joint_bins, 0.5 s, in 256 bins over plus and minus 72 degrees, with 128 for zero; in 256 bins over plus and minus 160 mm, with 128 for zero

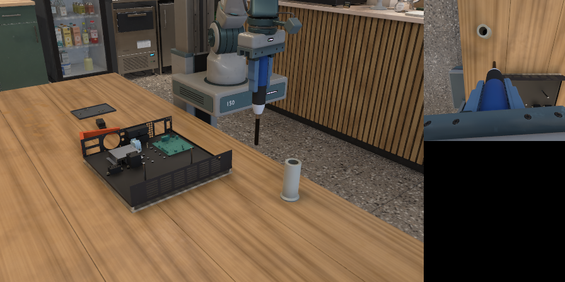R joints 17 27 -19 90 9 65 -44, 519 -267 1036, 0 0 -100, 11 -99 0, 32. Torso joints 500. Base. Camera 1146 -868 1304, -72 54 -43, 59 81 0

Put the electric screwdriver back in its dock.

122 144 132 101 130 139 141 1 128 128 128 128
